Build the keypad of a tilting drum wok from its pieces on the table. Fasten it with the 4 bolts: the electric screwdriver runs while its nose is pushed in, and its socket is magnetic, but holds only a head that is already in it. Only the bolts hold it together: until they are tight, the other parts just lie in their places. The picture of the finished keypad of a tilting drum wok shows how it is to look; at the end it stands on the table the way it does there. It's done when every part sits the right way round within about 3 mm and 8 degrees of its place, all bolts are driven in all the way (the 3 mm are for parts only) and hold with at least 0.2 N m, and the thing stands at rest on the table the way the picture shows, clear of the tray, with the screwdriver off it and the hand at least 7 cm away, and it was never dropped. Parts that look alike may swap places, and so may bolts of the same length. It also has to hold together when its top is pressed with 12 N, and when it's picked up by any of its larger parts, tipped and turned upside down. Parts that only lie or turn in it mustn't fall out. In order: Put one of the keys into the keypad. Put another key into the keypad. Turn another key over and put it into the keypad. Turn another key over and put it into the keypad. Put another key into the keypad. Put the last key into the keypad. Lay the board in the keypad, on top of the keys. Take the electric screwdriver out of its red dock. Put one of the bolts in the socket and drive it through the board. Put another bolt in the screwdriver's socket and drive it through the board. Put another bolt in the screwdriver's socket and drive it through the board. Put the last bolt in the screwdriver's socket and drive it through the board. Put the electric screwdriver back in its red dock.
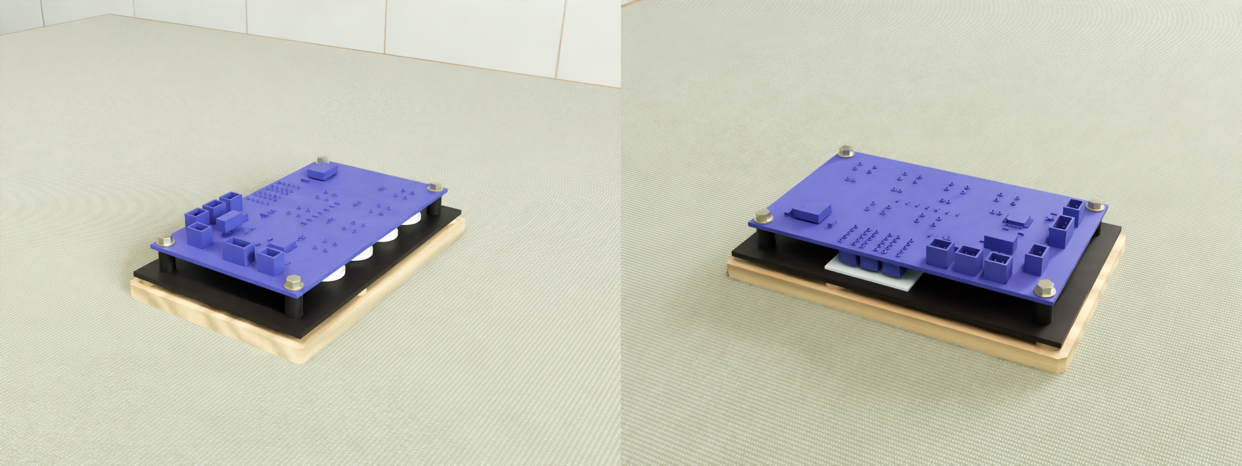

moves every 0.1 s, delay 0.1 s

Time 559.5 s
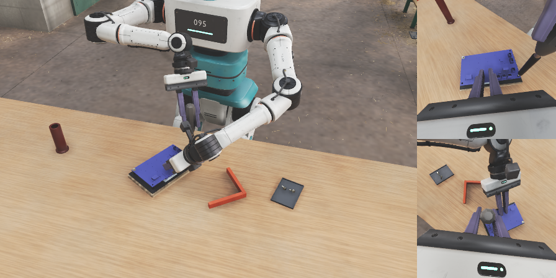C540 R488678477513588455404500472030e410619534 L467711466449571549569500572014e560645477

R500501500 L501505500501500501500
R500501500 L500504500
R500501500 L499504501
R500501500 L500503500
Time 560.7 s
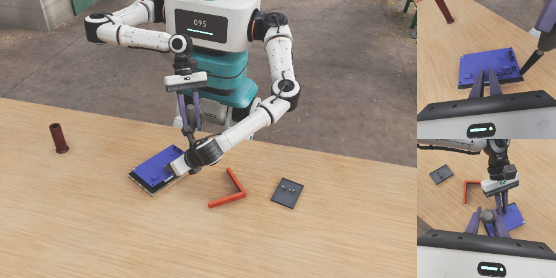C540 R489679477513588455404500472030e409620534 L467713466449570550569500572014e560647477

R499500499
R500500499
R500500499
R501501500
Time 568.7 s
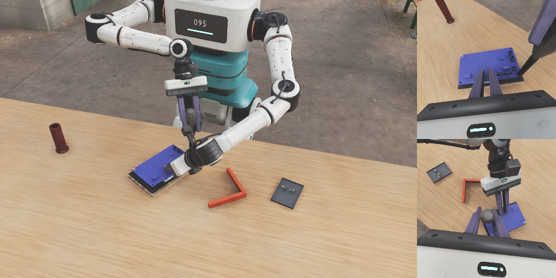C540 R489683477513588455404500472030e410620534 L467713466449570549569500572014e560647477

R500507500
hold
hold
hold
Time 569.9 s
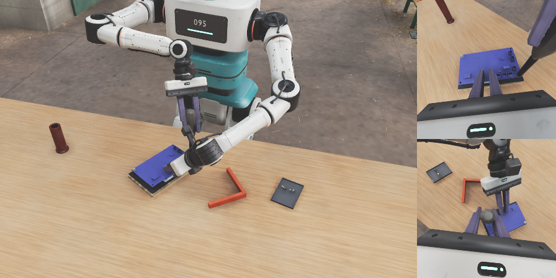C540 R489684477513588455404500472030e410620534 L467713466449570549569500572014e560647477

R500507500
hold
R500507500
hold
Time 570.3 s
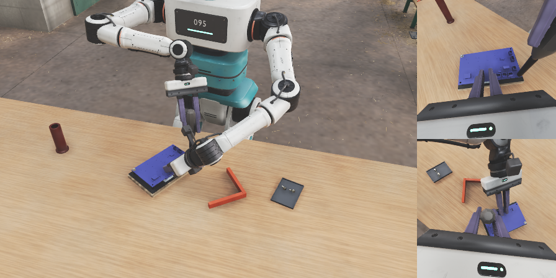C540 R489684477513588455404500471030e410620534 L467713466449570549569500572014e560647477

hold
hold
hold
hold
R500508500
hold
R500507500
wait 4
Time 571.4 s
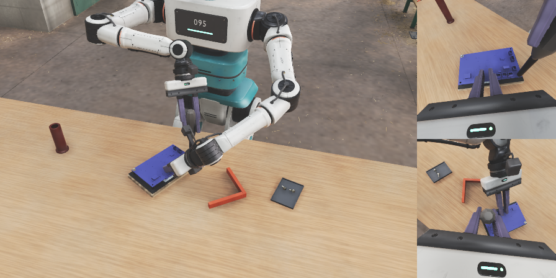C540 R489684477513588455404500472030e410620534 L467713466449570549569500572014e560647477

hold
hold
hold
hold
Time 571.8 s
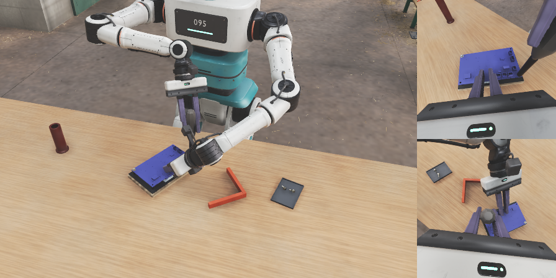C540 R489684477513588455404500472030e410620534 L467713466449570549569500572014e560647477

hold
Re500497500
hold
hold
hold
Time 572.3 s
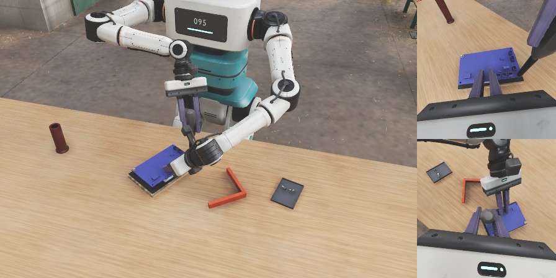C540 R489684477513588455404500472030e410619534 L467713466448570549569500572014e559647477

hold
hold
hold
hold
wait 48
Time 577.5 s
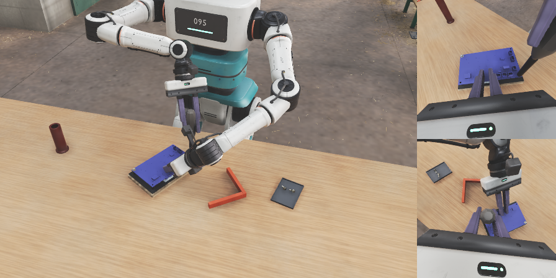C540 R489684477513588455404500472030e410619534 L467713466448570549569500572014e559647477

hold
hold
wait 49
R500506500
R500503500
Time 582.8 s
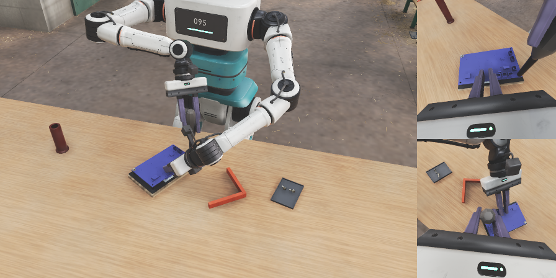C540 R489684477513588455404500472030e410619534 L467713466448570549569500572014e559647477

R500498500
R500493500
R499489500
R499482500
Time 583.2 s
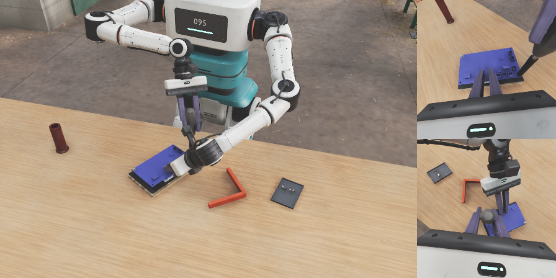C540 R489682477513588455404500472030e410618534 L467713466449570550569500572014e560647477

R499483501 L501502500
R497489500500500499500 L501499500
R493492500499501497500 L502495500
R486490502497502495500 L506491500499500499500
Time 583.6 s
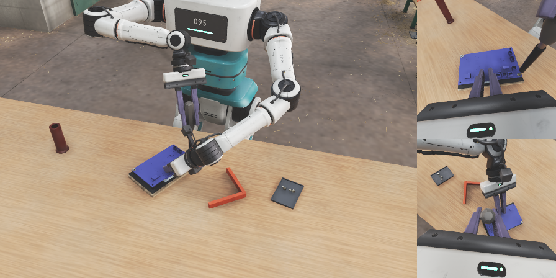C540 R487676477515588454404502473030e407615536 L468712466449570549569500572014e560646477

R476487503496504492500 L513489499498500499500
R467485504496505487500 L522489498497500498500
R460483505495506484500 L530490496496501497500
R455483506494506483500 L540493496496501495500
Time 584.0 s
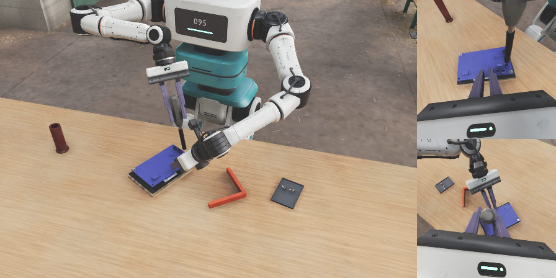C540 R473669479527580447404518479030e390619551 L477708465451574546569501572014e570642477

R456485505495506484500 L547497495495501495500
R463488504496505486500 L553500494494501494500
R472490503497504489500 L555502494495502494500
R481493502498503492500 L555502494495502494500
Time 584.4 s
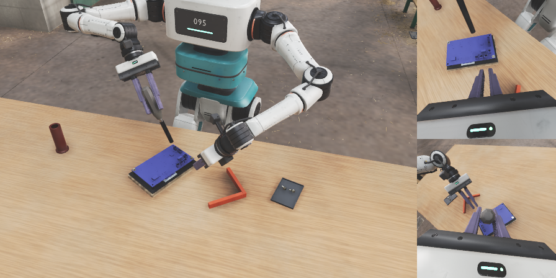C540 R458664480538570440408536484030e378624569 L496707463457581540570502571014e582638479

R488495501498502495500 L554502493494501494500
L555501494494501493500
L555501494495502493500
L555501493494502494500
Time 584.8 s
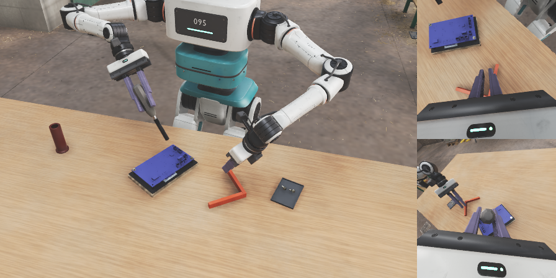C540 R454663481541566438410541485030e375626577 L524708460467589533572501570014e601632487

L555501494494501494500
L555501494494501493500
L553503493495501493500
L547505494495501494500
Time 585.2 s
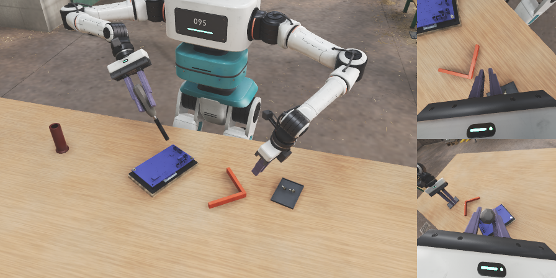C540 R454663481541567438410541485030e375626577 L548709457476594524573501568014e612630496

L541508496496501495500
L532512497497501496500
L522514498498501497500
L513514499
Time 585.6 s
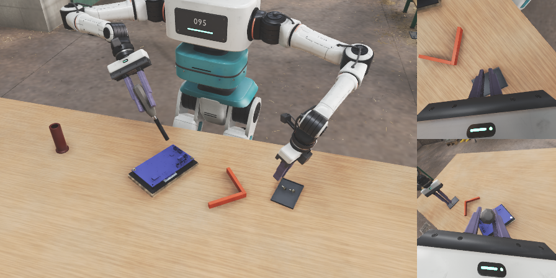C540 R454663481541567438410541485030e375626577 L561713455481596520574500567014e617629500

L506512499499500499500
L503509500
L500506500
hold
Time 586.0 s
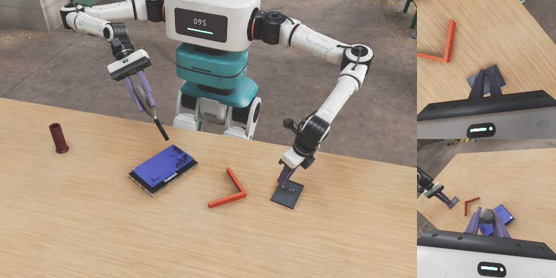C540 R454663481541567438410541485030e375626577 L564717455482596519574500567014e617630501

L500501500
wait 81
L500501500
L500505500
L500508501500499500500
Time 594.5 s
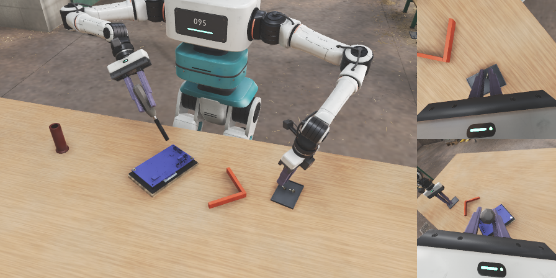C540 R454663481541567438410541485030e375626577 L564718455482597519574500567014e617631501

L500509501
L500507500
L500505500
L500504500
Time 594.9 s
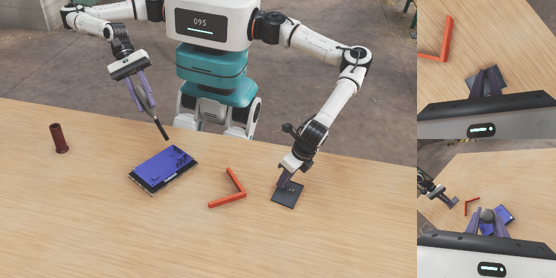C540 R454663481541567438410541485030e375626577 L564722455482596519573500568014e616631500

L500503500
L500501500500500501486
hold
hold
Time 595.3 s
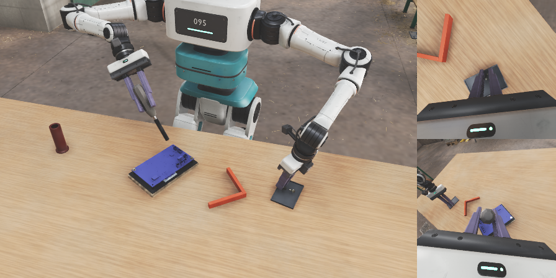C540 R454663481541567438410541485030e375626577 L564723455481596519573500568013e616632500

hold
hold
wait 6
Le502512504
Re500498500
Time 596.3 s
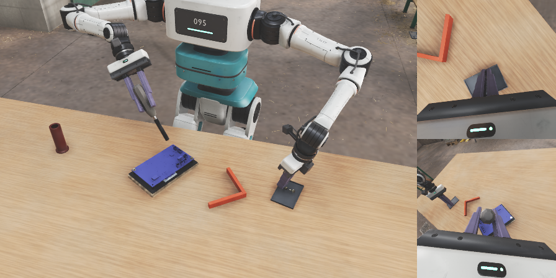C540 R454663481541567438410541485030e375627577 L564722455481596519574501568004e617634501

hold
hold
hold
hold
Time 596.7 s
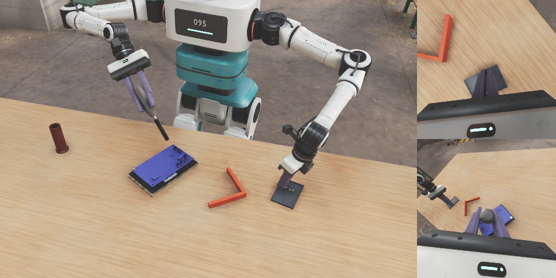C540 R454663481541567438410541485030e375626577 L564722455481596519573501568004e617634501

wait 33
L500499500
L500496500
L499492500499501500500
L495487501499504501500
L489485502498508503500
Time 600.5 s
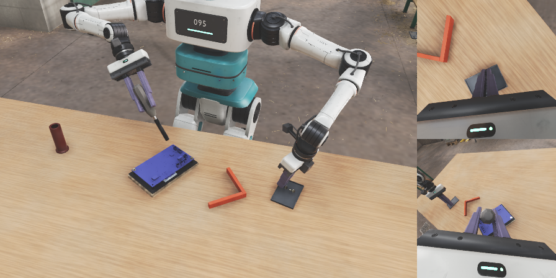C540 R454663481541567438410541485030e375626577 L563720455482596519574501567004e617634502

L481484504497515505500
L473485507495523507500
L463488509493531510500
L456491510492536512500
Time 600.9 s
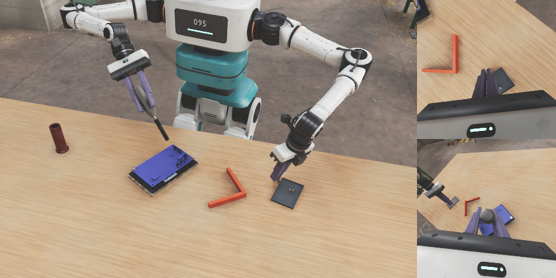C540 R454663481541567438410541485030e375626577 L553713457478596518589512543004e616633500

L452494511490539513500
L450495511488540514500
L450495511487540514500
L450494511487540514500
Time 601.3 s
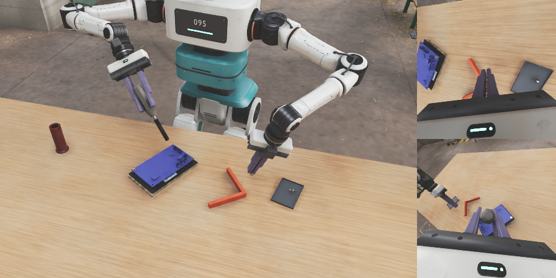C540 R454663481541567438410541485030e375626577 L532711462471594518593533482004e610637495

L450495511486541514500
L449496511484540514500
L449495511483539514500
L450495511483539514500e475507486
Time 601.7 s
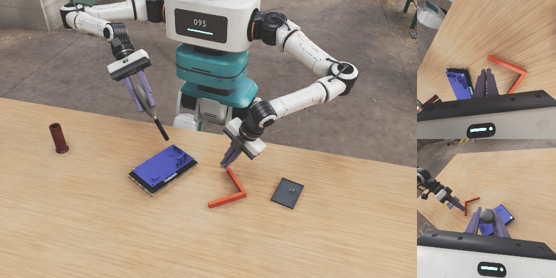C540 R454663481541567438410541485030e375626577 L510709467463591518556538426004e601642489

L450495510482539513500
L451494510482537513500
L454493511482534513500
L460492510484530511500
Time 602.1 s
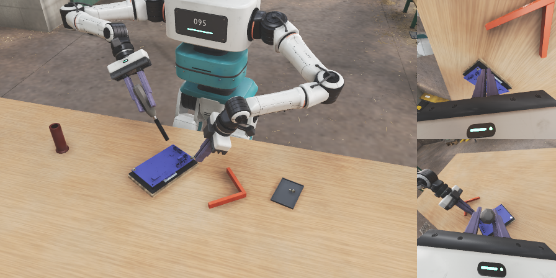C540 R454663481541567438410541485030e375626577 L488706472455588518498519402004e588645483

L468492508487523508500
L476493506491516506500
L486495504495510504500
R500499500 L493497502498505502500
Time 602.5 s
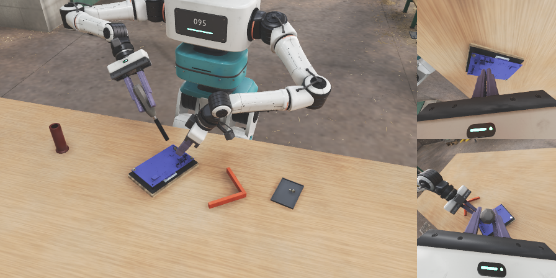C540 R454663481541567438410541485030e375626577 L475703475451586518465500406004e581646481

L497498501499501501500
hold
L501500500
hold
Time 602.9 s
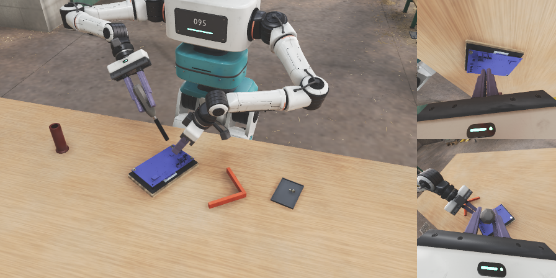C540 R454663481541567438410541485030e375626577 L474702475451585518463498407004e581646481

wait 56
L499499500
L496497501500500502500
L495494502
L495492502501500501500
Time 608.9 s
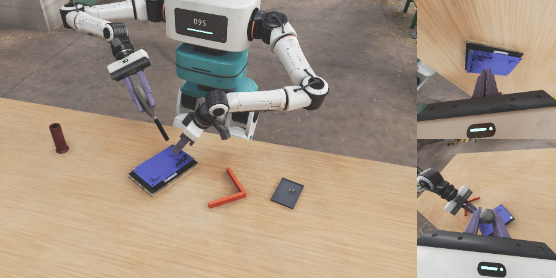C540 R454663481541567438410541485030e375626577 L473702476449584518464498407004e581646481

L495491501501501501500
L496492501
L497493502
L498494502
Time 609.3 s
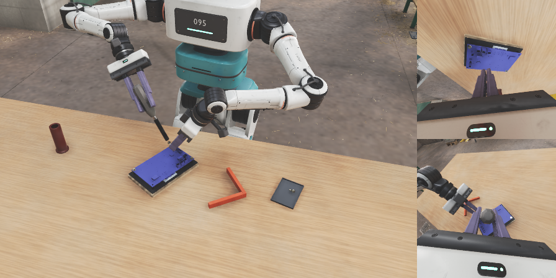C540 R454663481541567438410541485030e375626577 L471698476449584519463498407004e579646480

R499499500502503499500 L498496501
R499500500504507498500 L498498501
R499500500505511498500 L498498500
R499501500506513497500
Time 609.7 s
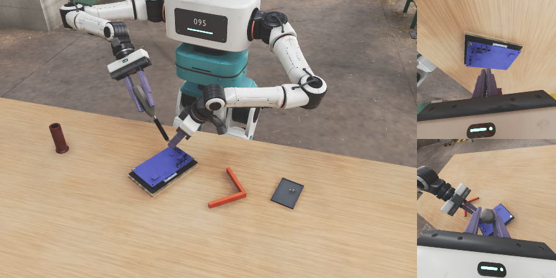C540 R453663481537568437410543493030e376625575 L471697477449584519463498407004e578645480

R499501500507513497500 L499497500
R499501500507514497500 L500497500
R499502501507515497500 L500498501
R498502501507515496500
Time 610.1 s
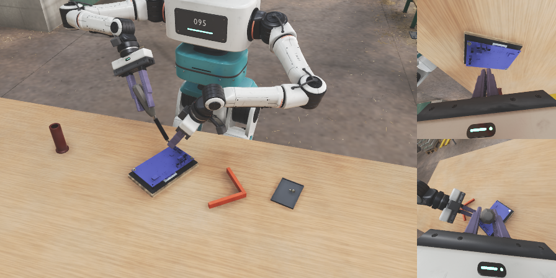C540 R453663481527573438413547517030e378623570 L471697477449584519463498407004e578645479

R498502501508516496500
R498501500508516497500 L500501501
R498501501508516497500 L500501500
R498500501507516496500
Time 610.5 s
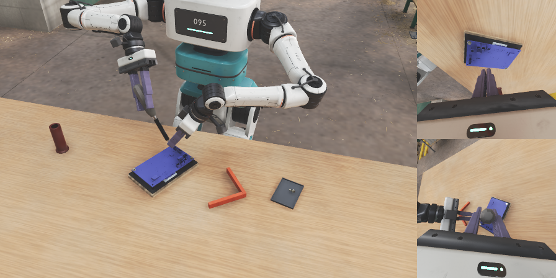C540 R452664481516580442423547543030e381620563 L470696477449584519463498407004e578645480

R498500501507516496500 L500500499
R498500501507516497500 L500500499
R498500502507516497500 L501500499
R498500502508516496500
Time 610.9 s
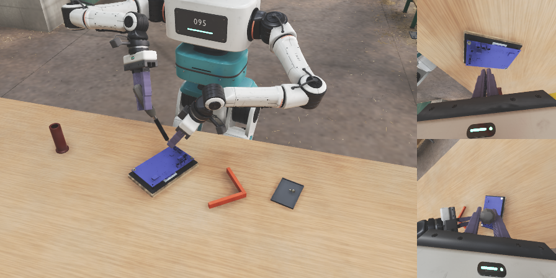C540 R451664481507585448439544565030e385617557 L470696477449584519463498407004e578645480

R498500502508516496500 L501500501
R499500502508516497500
R499500502507516497500
R499500502507516497500 L500500501
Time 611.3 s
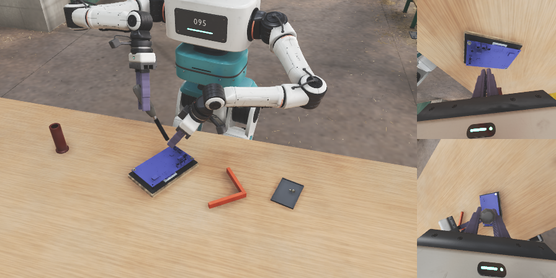C540 R451664482500591459460538583030e390615551 L471696477449584519463498407004e579645480

R498499502507516497500
R499499502507516497500 L499500500
R499500502507516497500
R500500502506515497500
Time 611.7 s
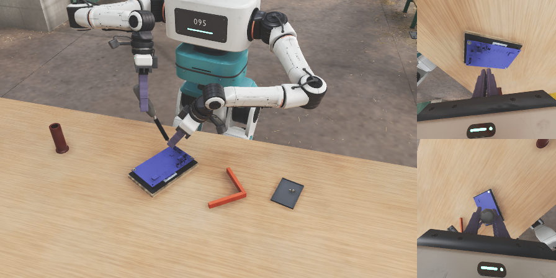C540 R450665483496595470483529594030e394614547 L470696477449584519463498407004e578645480

R500499502506514497500 L501500500
R500499502506513498500
R500499502505511498500
R499499502503509498500 L500500501
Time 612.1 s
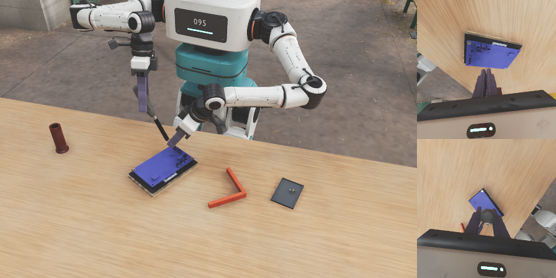C540 R450665483495598481504519598030e397613544 L470696477449584519463498407004e578645480

R499499501503507499500
R500499501503506499500
R500499500501504500500
R500499500500502500500 L500499500
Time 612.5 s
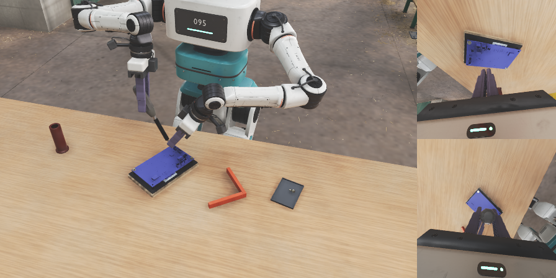C540 R450665484496599486515514598030e398613543 L470696477449584519463498407004e578645480

hold
hold
Re504529493 Le496526507
hold
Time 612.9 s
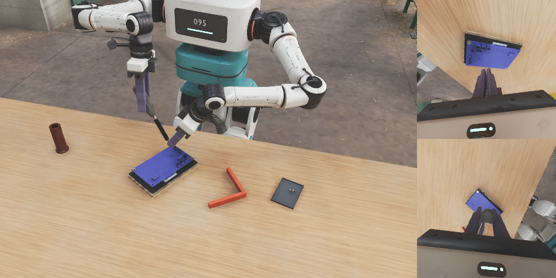C540 R450665484496599487515514598030e398613543 L470696477449584519463498407004e578645479

hold
L500499500
hold
hold
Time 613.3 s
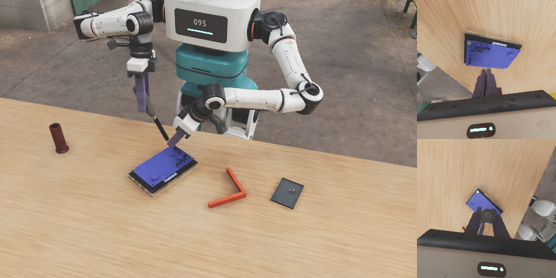C540 R450665484496599487515514598030e399621541 L470696477449584519463498407004e577651481

hold
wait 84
L500500500500500500516
hold
hold
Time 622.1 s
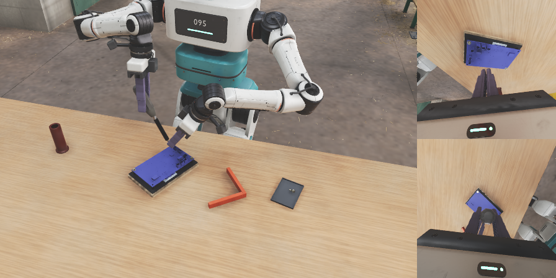C540 R450665484496599486516514598030e399621541 L470696477449584519463498407014e577651481

hold
hold
R499498501 L502503500
R498496501e498492502 L503508499
R498493501 L505512498
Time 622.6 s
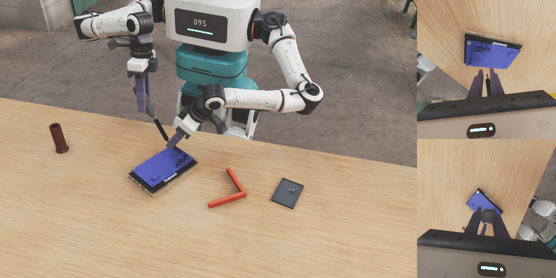C540 R450665484496599486516514598030e399620542 L471697477449584519463498407020e578652482

R497492501e498488503 L507514497
R498494499500498501500 L506512497501498500500
R500496495499494501500e501490501 L503506498502496499500
R502499490498488502500e502487500 L501503498506491498500
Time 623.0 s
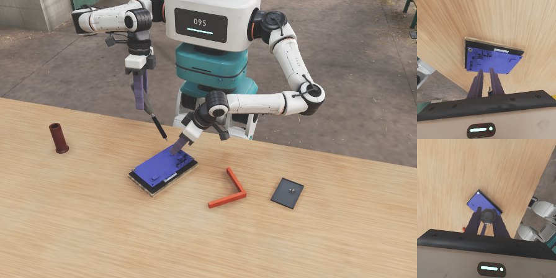C540 R449662484495599486513514598030e399615543 L473702476448584519465499406020e580654483

R502501484496483504500 L500503497510485498494
R504503477495476506500 L499503496515478497500
R505505471495469508500 L499503496519473495500
R505505465495465510500 L496501495522469494500
